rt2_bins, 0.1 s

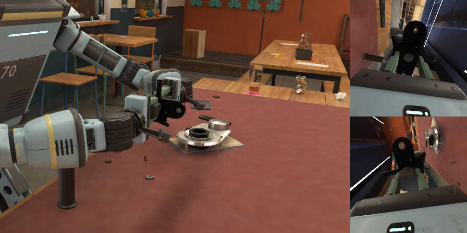R 551 -27 240, 0 100 0, 0 0 -100, 37. L 552 12 240, -1 -100 0, 0 0 100, 48. Base. Camera 913 -991 532, -28 91 -29, 95 31 6

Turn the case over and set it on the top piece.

0 128 128 127 127 128 128 116 128 128 128 128 128 128 172 128 128 128
